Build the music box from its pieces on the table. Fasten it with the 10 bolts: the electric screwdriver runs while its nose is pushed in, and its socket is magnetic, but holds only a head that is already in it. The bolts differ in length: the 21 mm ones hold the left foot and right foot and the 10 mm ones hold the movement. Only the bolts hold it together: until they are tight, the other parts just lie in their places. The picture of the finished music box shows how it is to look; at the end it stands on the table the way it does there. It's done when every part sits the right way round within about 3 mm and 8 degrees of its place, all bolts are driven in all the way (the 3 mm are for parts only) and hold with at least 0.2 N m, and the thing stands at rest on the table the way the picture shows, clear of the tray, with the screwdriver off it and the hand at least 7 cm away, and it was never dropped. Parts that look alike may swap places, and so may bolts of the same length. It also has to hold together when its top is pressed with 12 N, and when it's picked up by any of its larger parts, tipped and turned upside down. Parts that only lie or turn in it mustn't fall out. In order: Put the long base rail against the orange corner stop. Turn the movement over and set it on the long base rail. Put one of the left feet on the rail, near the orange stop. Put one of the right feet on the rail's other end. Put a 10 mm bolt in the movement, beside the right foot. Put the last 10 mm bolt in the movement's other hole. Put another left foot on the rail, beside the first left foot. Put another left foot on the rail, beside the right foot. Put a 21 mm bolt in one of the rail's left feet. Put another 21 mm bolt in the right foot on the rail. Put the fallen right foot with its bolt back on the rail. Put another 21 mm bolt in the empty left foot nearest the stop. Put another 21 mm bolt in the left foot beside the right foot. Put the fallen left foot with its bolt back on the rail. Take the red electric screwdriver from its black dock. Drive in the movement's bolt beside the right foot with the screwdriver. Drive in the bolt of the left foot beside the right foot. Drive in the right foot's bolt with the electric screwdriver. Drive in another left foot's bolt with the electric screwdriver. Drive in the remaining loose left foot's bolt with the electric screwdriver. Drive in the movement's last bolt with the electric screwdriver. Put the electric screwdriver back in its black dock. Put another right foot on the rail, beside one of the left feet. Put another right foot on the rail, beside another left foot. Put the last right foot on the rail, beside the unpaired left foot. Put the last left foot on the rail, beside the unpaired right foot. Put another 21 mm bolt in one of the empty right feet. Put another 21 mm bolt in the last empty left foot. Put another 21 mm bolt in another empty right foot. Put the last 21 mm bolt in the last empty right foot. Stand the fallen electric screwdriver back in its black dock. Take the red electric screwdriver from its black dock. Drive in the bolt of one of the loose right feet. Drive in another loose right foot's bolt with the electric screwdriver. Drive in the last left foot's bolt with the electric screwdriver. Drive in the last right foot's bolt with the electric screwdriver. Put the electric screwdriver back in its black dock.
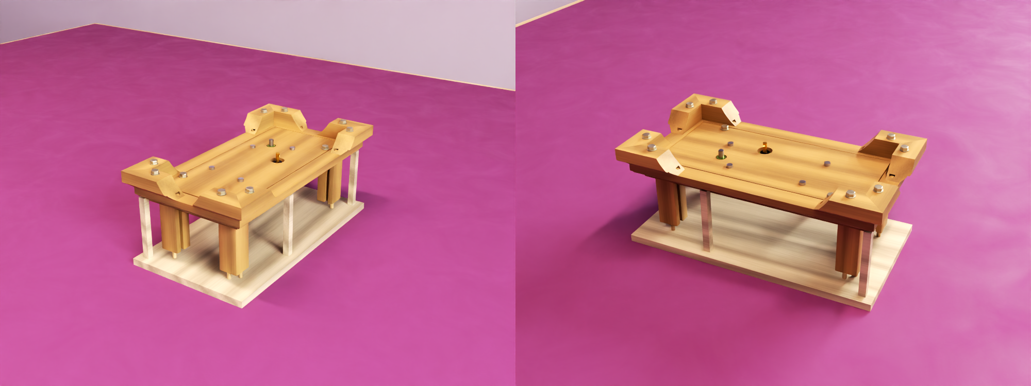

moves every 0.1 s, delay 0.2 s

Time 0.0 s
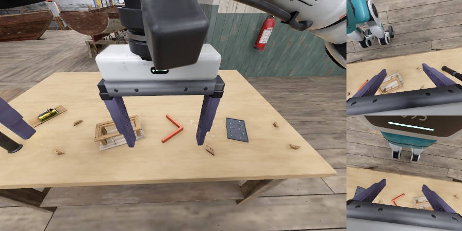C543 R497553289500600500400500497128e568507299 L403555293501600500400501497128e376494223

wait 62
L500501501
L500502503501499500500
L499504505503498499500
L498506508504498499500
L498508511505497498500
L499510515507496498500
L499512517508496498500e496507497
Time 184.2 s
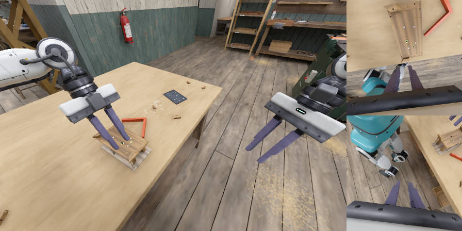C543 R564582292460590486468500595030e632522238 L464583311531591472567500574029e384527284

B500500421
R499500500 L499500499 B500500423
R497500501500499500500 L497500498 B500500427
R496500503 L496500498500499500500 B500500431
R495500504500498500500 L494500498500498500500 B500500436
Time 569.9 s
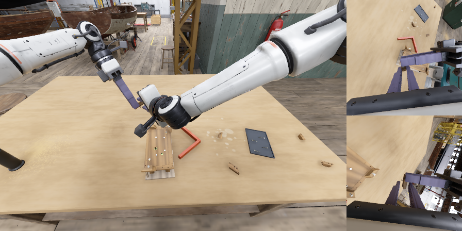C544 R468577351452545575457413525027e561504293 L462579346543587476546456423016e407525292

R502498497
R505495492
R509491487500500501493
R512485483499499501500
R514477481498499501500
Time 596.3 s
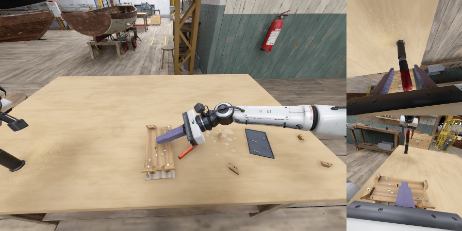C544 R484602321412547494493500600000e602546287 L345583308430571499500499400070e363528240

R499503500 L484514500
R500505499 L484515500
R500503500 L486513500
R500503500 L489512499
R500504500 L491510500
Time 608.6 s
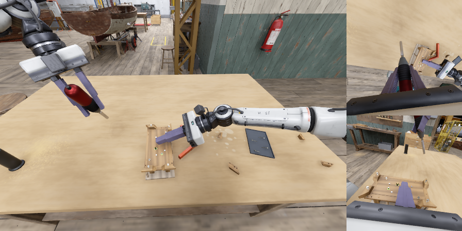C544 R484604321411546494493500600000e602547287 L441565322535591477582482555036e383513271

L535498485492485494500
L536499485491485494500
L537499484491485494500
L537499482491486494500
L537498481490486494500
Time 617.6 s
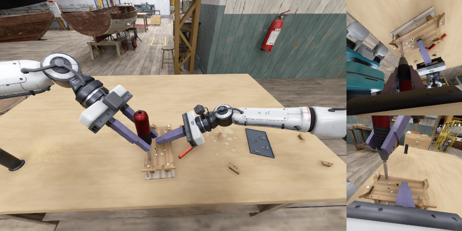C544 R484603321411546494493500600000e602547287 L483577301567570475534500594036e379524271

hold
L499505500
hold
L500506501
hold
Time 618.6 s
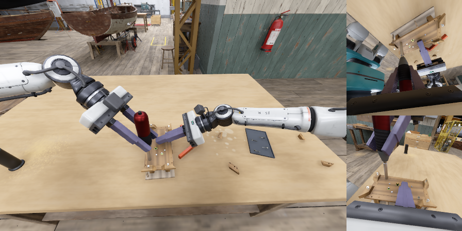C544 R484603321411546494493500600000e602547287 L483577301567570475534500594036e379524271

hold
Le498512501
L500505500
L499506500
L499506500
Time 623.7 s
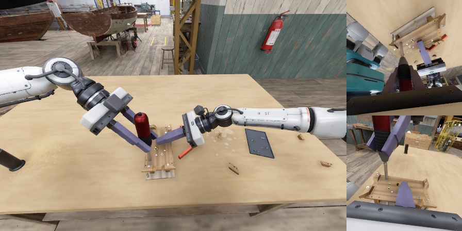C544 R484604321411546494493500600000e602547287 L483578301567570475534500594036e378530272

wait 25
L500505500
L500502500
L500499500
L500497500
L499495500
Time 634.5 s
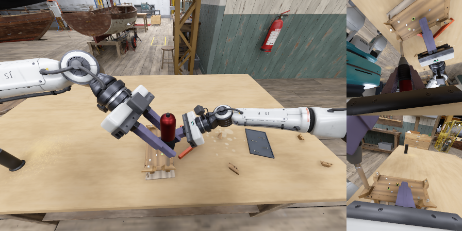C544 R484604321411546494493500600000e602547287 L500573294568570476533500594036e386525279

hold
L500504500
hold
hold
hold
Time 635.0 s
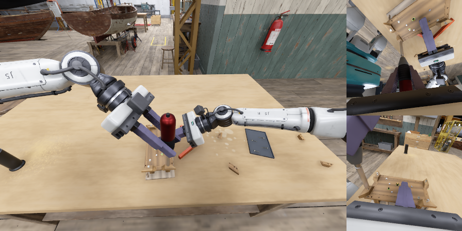C544 R484604321411546494493500600000e602547287 L500573294568570476533500594036e386526279

hold
hold
Le500506501
hold
L500504501
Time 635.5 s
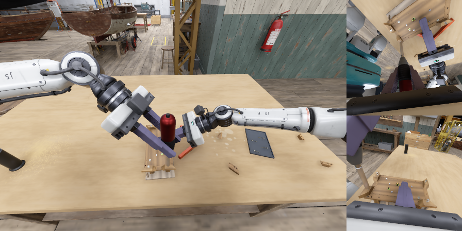C544 R484604321411546494493500600000e602547287 L500573294568570476533500594036e386526279

L500505501
hold
hold
L500505500
hold
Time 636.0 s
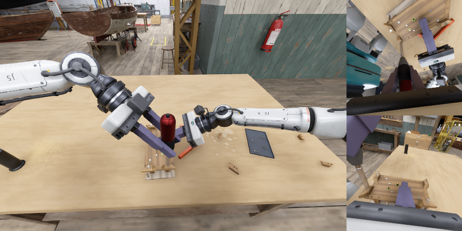C544 R484604321411546494493500600000e602547287 L500573294568570476533501594036e386527279

hold
L500505501
hold
L500506500
hold
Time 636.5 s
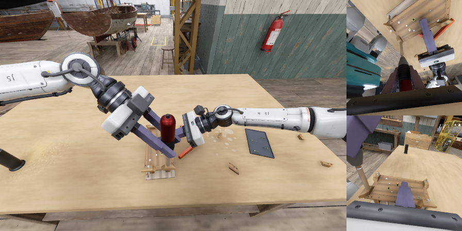C544 R484604321411546494493500600000e602547287 L500574294568569476533501594036e386527279

hold
hold
hold
L500506501
hold
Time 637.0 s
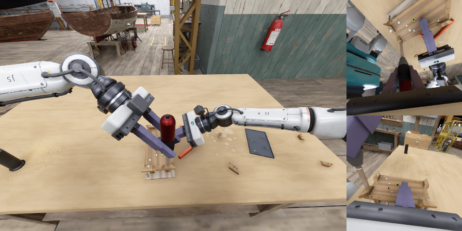C544 R484604321411546494493500600000e602547287 L500574294568569476533500594036e386527279

L500507500
hold
L500506500
hold
hold
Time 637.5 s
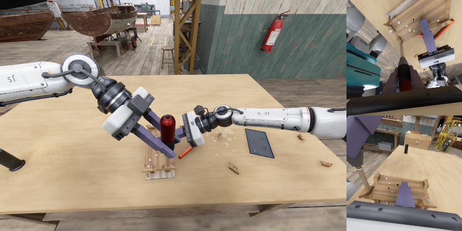C544 R484604322411546494493500600000e602547287 L500574294568569476533500594036e386527279

hold
L500506500
hold
L500506501
hold
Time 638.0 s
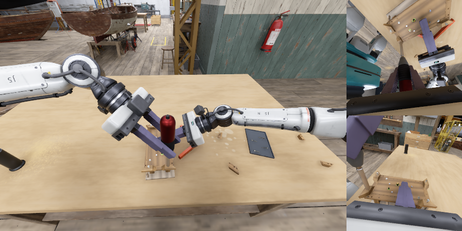C544 R484604321411546494493500600000e602547287 L500574294568569476533500594036e386527279

hold
L500506500
hold
hold
hold
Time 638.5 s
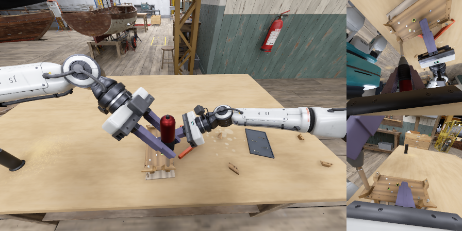C544 R484604321411546494493500600000e602547287 L500574294568569476533500594036e386528279

L500506500
hold
hold
L500506501
hold
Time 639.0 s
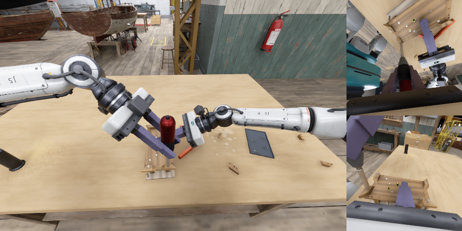C544 R484604321411546494493500600000e602547287 L500575294568569476533500594036e386528279

hold
hold
hold
hold
hold
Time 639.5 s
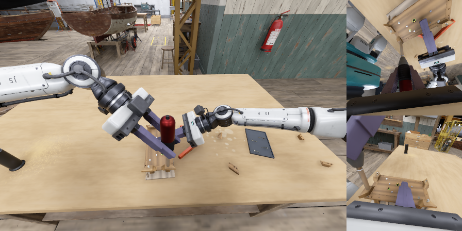C544 R484604321411546494493500600000e602547287 L500575294568569476533501594036e386528279

hold
hold
hold
hold
hold
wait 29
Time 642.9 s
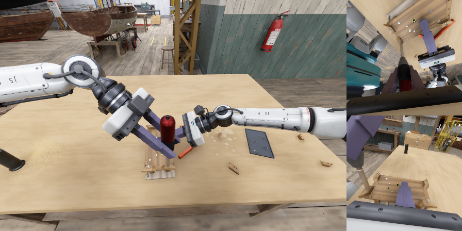C544 R484604321411546494493500600000e602547287 L500575294568569476533501594036e386528279

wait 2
L501504500
L500500500
L500497500
L500495500
L500493500
L500489501
L499490501
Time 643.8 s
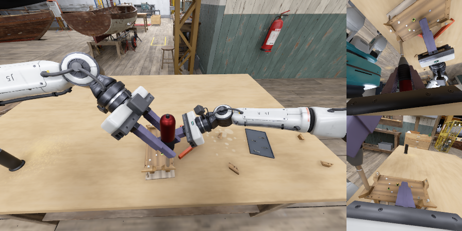C544 R484604321411546494493500600000e602547287 L500573294568570476533500594036e386527279

L497493500
L489494499
L479494498
L472496498
L468499498
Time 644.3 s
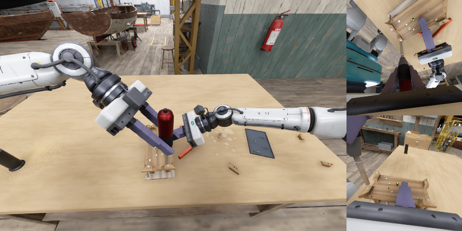C544 R484604321411546494493500600000e602547287 L497569294568570476533500594036e383526275

L474501497
L484501498
L493501499
hold
hold
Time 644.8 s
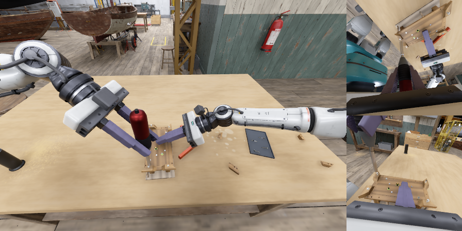C544 R484604321411546494493500600000e602547287 L484569293568570476533500594036e376528268

hold
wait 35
L499500501
L499501501
hold
L500501501
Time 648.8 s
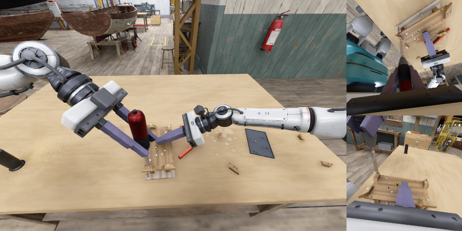C544 R484604321411546494493500600000e602547287 L484569293568570476534500594036e376528268

L500501501
L500501501
L500501500
L500502500
L499502500
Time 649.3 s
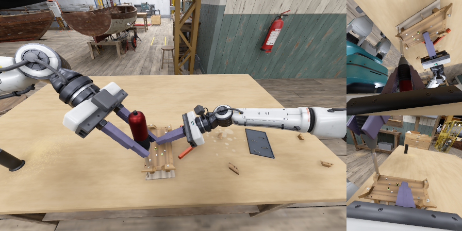C544 R484604321411546494493500600000e602547287 L484570293568570476534500594036e376529268

L499501501
L500501501
L500501500
L500501500
L499502500
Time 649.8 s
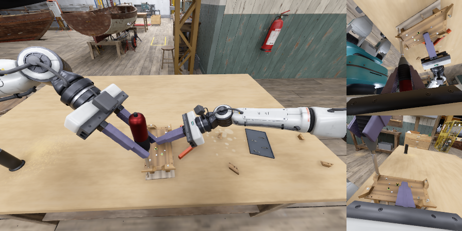C544 R484604321411546494493500600000e602547287 L484571293568570476534500594036e375529268

hold
L500502501
hold
hold
hold
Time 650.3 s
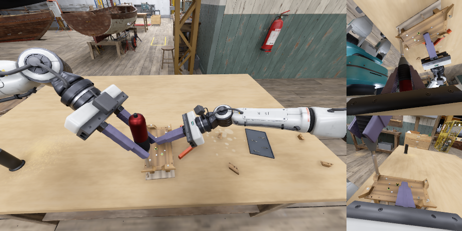C544 R484604321411546494493500600000e602547287 L484572293568570476534500594036e376529268

hold
L500501501
L500502501
L499503501
L499504501
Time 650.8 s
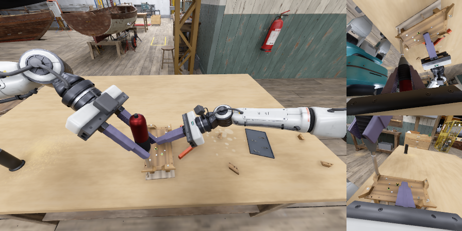C544 R484604321411546494493500600000e602547287 L484572293568569476533500594036e375530268

hold
hold
L500504500
hold
hold
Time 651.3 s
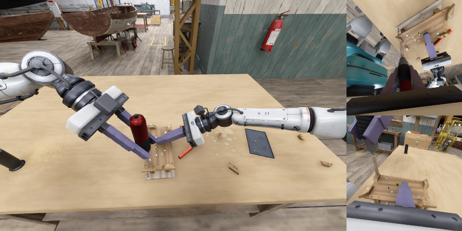C544 R484604321411546494493500600000e602547287 L484573293568569476533500594036e375530268

L499503501
hold
hold
hold
hold
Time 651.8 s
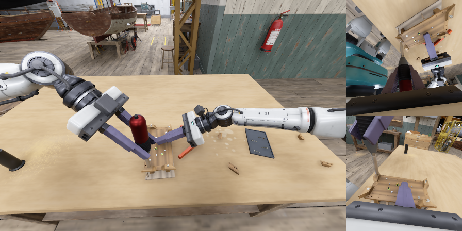C544 R484604321411546494493500600000e602547287 L484573293568569476533500594036e375530268

Le500512502
L500504500
hold
L499504501
L499504501
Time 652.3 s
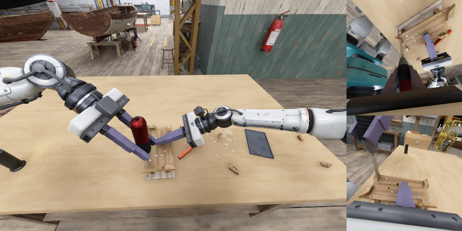C544 R484605321411546494493500600000e602548287 L484574293568569476533500594036e375534268

hold
L500505500
hold
hold
hold
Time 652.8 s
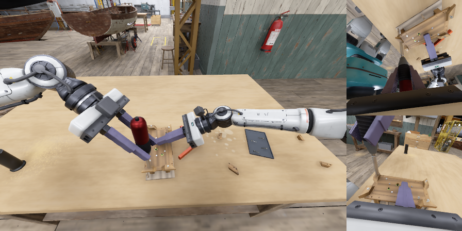C544 R484605321411546494493500600000e602548287 L484574293568569476533500594036e375534268

hold
hold
hold
hold
hold
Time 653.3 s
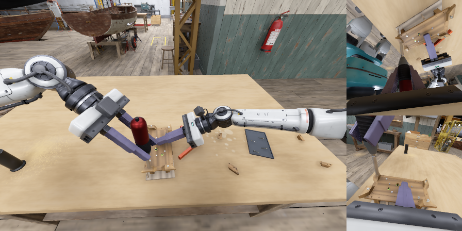C544 R484605321411546494493500600000e602548287 L484574293568569476533500594036e375534268

Le501511501
L499504501
L499505501
hold
L500505500
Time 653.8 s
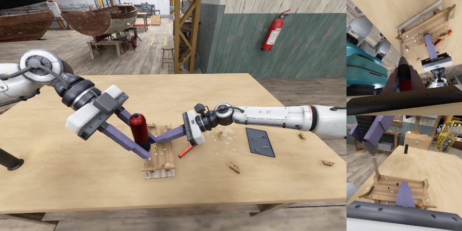C543 R481601319411546494493500600000e600544286 L482570291568569476533500594036e373533266

L500505500
L500506501
hold
hold
L500506500
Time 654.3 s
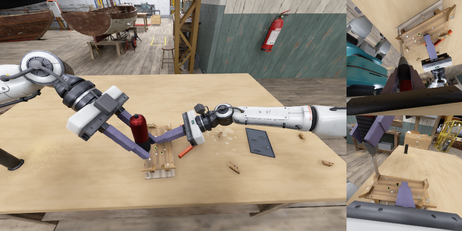C543 R482601320411546494493500600000e600545286 L482571291568569476533500595036e374533266

hold
hold
L499506501
hold
hold
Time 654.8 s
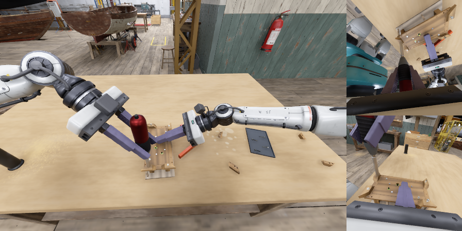C543 R481601320411546494493500600000e600545286 L482571291568569476533500595036e373533266

L500506500
hold
L500507500
hold
L500506501
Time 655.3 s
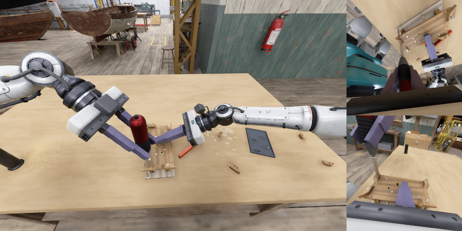C543 R481601320411546494493500600000e600545286 L482571291568569476533500595036e373533266

hold
hold
hold
L500506500
hold
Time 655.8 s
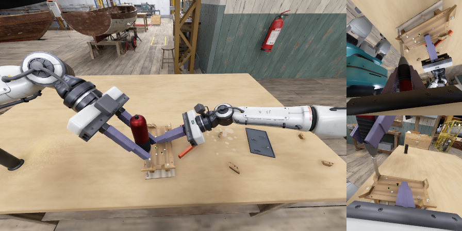C543 R481601320411546494493500600000e600545286 L482572291568569476533500595036e373533266

hold
L500506501
hold
hold
hold
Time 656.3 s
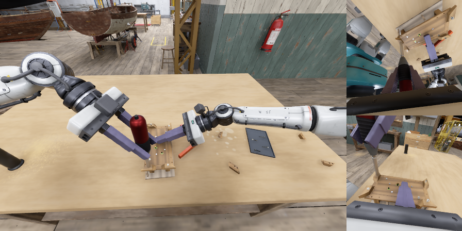C543 R482601320411546494493500600000e600545286 L482572291568569476533501595036e373533266

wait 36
L500505500
L500502500
L500499500
L500496501
L500495501
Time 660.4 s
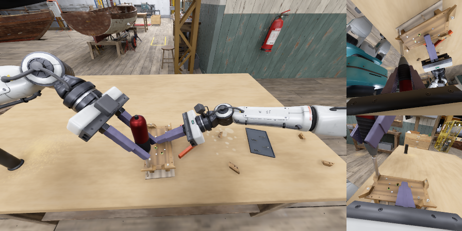C543 R481601319411546493493500600000e600545286 L482571291568569476533500595036e373533266

L500492501
L499488501
L499491502
L499494507
L498494516
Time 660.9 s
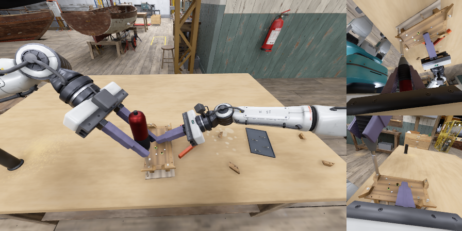C543 R482601319411546493493500600000e600544286 L482568291568570476533500594036e374532266

L497495526
L497497536
L497499542
L497499544
L496500544
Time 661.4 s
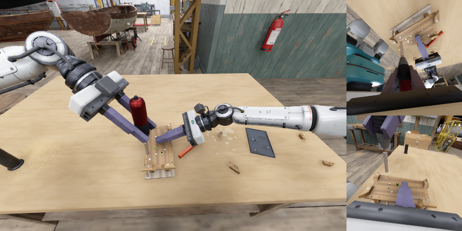C543 R481601319411546493493500600000e600545286 L480565304568570476533501594036e380532273

L496500545
L496501544
L497501540
L497501533
L498501523
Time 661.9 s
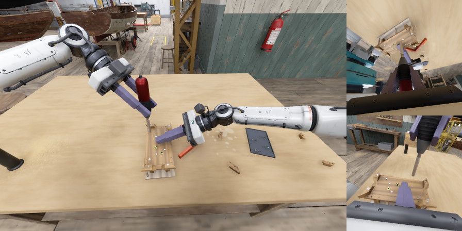C543 R481601319411546493493500600000e600545286 L479565328568569475533501594036e393532284

L499501514
L499500506
hold
hold
hold
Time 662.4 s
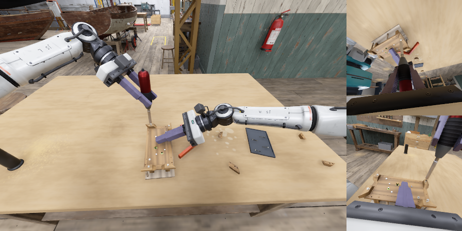C543 R481601319411546493493500600000e600545286 L478566337568570476533500594036e398531287

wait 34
L500500501
L500501501
L500502501
hold
L500501501
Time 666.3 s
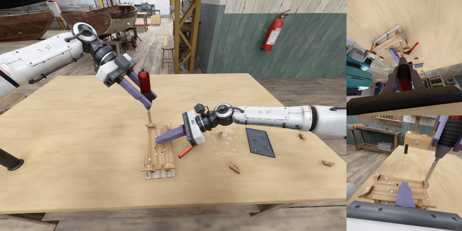C543 R481601319411546493493500600000e600545286 L478567337568570476533500594036e398532287

hold
L500501501
L500501500
L499502500
L499502500
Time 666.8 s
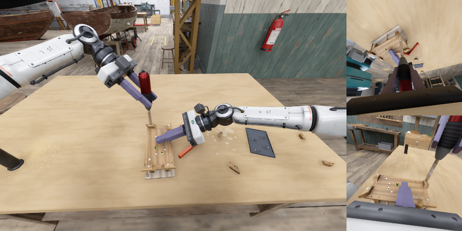C543 R481601319411546493493500600000e600545286 L478567337568570476533500594036e398532287

hold
L500501501
L500501501
L500501500
hold
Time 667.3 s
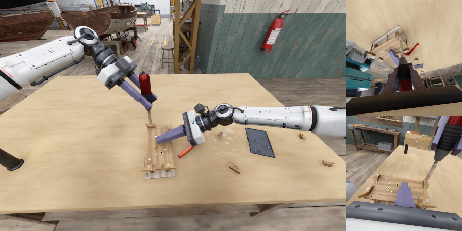C543 R481601319411546493493500600000e600545286 L478569337568570476533500594036e398533287

L499501500
hold
hold
hold
hold
